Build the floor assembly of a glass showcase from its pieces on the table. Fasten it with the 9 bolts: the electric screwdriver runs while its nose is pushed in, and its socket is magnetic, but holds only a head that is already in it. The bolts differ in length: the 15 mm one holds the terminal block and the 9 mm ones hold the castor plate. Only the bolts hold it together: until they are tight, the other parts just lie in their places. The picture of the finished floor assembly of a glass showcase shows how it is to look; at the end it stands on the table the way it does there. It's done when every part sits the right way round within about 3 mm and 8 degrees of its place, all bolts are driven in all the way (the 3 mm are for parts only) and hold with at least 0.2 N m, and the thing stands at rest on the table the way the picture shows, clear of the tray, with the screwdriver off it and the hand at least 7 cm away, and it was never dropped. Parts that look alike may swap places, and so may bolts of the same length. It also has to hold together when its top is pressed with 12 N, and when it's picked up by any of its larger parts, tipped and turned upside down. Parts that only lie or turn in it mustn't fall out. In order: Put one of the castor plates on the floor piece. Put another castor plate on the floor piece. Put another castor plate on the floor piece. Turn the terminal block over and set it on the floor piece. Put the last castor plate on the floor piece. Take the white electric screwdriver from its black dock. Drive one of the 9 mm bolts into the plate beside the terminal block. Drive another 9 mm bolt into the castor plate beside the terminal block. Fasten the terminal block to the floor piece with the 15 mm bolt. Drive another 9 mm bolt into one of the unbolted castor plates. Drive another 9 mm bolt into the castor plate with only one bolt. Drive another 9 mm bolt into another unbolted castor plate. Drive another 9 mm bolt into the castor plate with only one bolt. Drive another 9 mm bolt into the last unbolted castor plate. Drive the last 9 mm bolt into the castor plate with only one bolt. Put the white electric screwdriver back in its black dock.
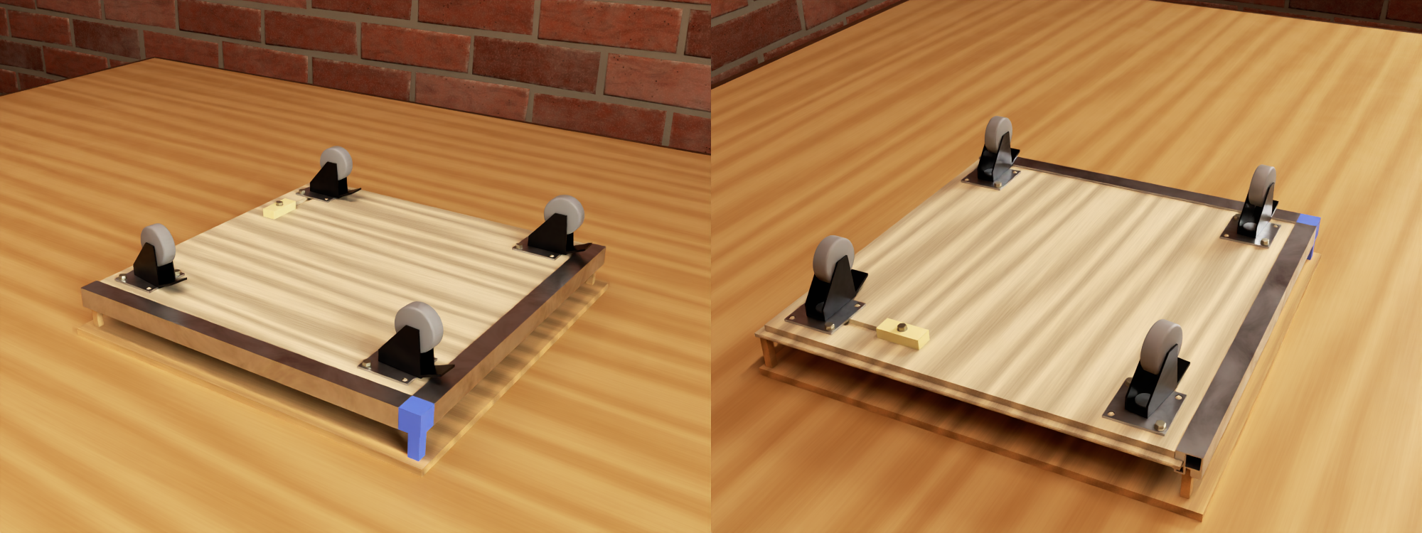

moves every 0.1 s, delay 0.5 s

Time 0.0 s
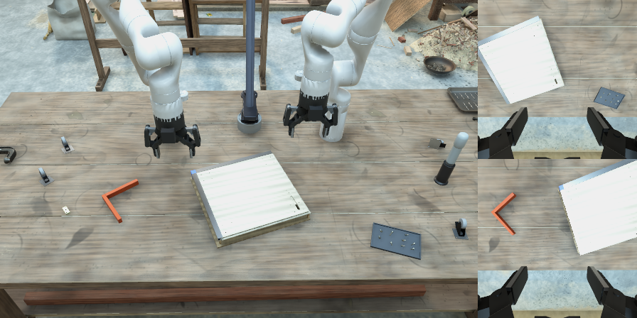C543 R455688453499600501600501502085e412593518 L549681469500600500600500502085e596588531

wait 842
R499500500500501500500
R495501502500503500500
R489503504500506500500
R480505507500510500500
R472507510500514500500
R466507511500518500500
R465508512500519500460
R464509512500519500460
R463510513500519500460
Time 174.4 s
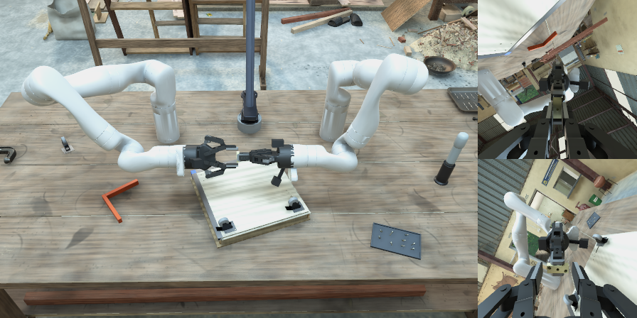C543 R497709478600499501501586450045e363651486 L500709477400501498501450413012e604634474

R469500497500500501500
R461501497500500503500 L502499500499500498500
R455501495499500506500 L505498500497500495500
R451502495499499509500 L509497499496500490500
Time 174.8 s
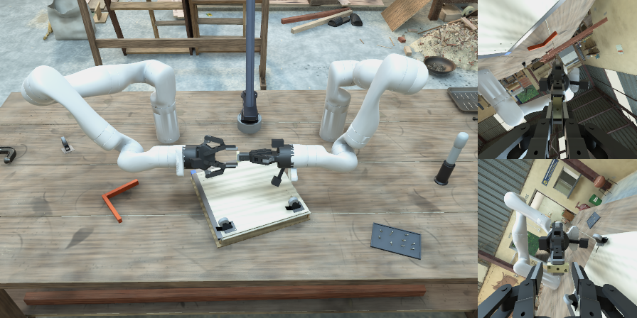C543 R496709478600499501501587450045e363651486 L500709477400501498501450413012e604634474

R448503495499499512500e506457530 L511498500495500486500
R445504496499499513500 L513498500493501483500
R445505497499499514487 L513499501492502482500
R444505498499499514500 L514499500493502482500
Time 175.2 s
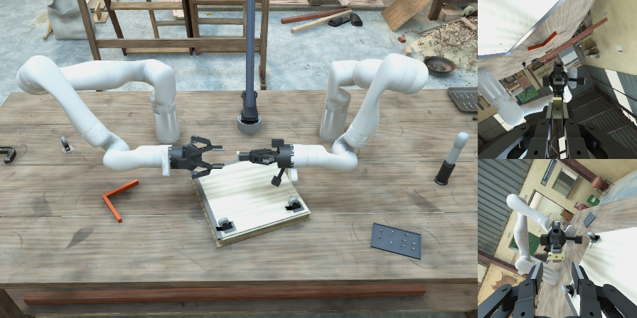C543 R484709477600501500499586450045e358645494 L501709477400501498501450414012e604633475

R445505500499499514500 L515501500493503482500
R445506501499499514500 L515503499493503482500
R447507504500499514500 L514504500493503482500
R447508506499499515500 L514505500494504481500
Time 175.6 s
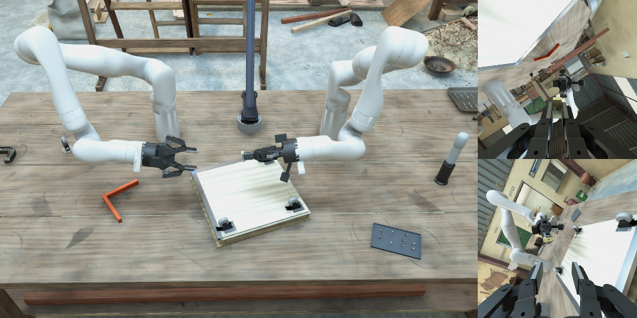C543 R463711475599517500486585449045e359629507 L505708477402519498491444418012e602618486

R447508508499499515500 L515506499494504481500
R447508510499499514500 L516507499494505481500
R448509512500499514500 L516509500494505482500
R449509514500499515500 L515510500495505482500
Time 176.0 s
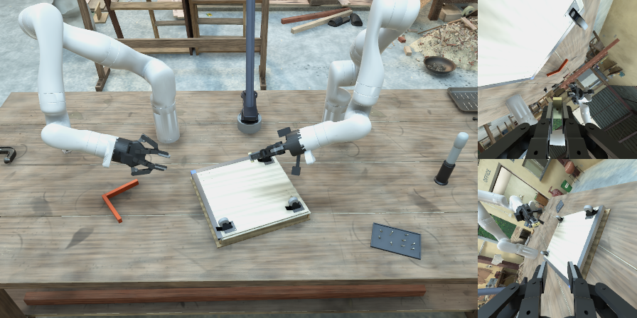C543 R440713475593536500470580447032e362617518 L511708477409542498474439425012e597602503

R450509516499499515500 L514511500495505482500
R451510518499499515500 L514511499496506482500
R453511521499499514500 L514513500496506483500
R453511522499499514500 L514514500497506483500
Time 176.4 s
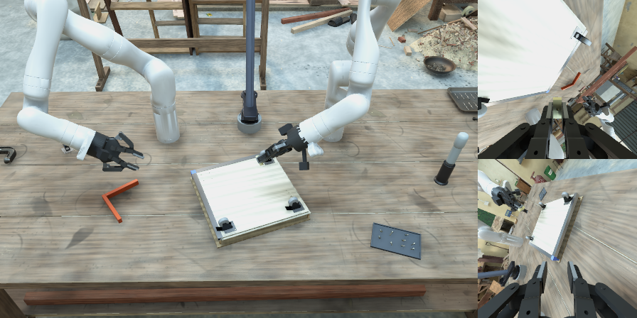C543 R417716479584554500455571447032e365611525 L517711477423564497454442433012e592593517

R453512524500499515500 L513515501497506483500
R455512525500499515500 L514515500497507483500
R456512528499499515500 L514517500498507482500
R456513530499499515500 L515520500499507482500
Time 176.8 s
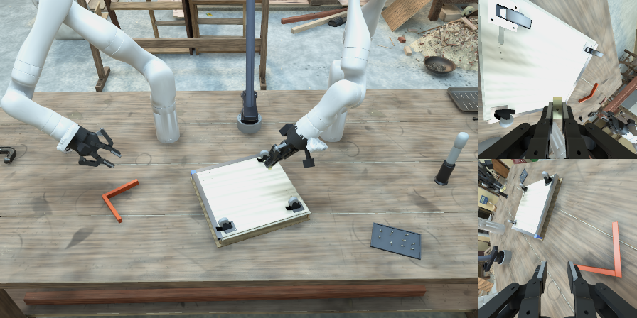C543 R397721486572570500441560446032e368606531 L523715476441580497436451441012e587590525

R457513532500499515500 L515522501499507482500
R459514535500499514500 L516523501499507482500
R460513537500499515500 L514524501499507482500
R461514539500500515500 L513525501500506484500
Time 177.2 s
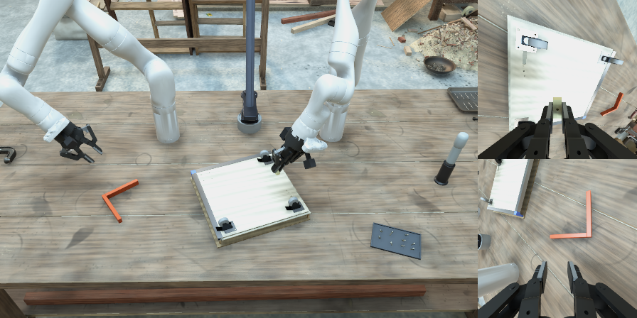C543 R377726496556583500431547445032e370603536 L529721476460592497421464450012e580590528

R462513539499500514500 L509525501500505488500
R462513541499499514500 L506524502500503493500
R465513541500499514500 L503521502500502496500
R467514541500499513500 L502515502
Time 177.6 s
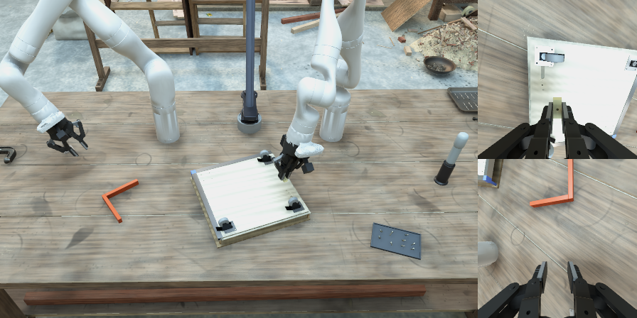C543 R359731509538592500424532443032e372600543 L535729476483599497410484459012e570592526

R471513536500500512500 L501508501
R479510527500500509500
R488506516500500506500 L500501500
R494502507
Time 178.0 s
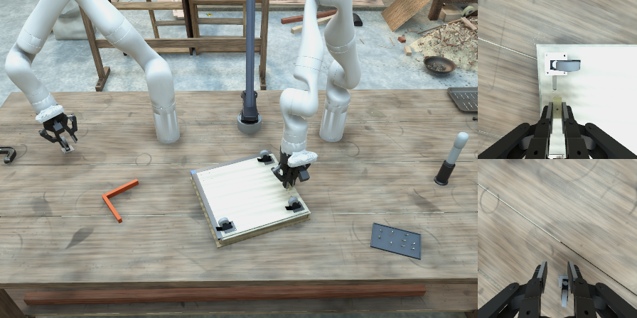C543 R343737526519598499420516443032e374598550 L539739475500600497406499465012e558597522

R499500501500500501500
hold
hold
R500500500
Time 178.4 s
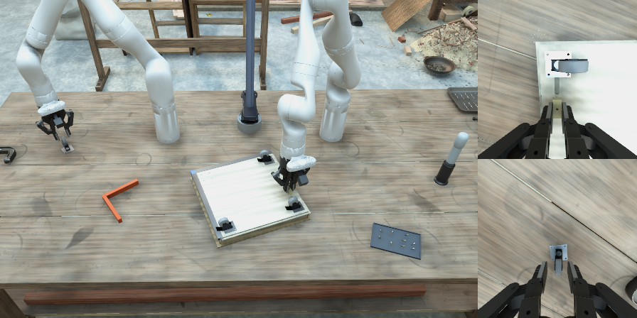C543 R331743541504600500418503442032e373597555 L540744476502600497406501466012e556599520

hold
hold
hold
hold
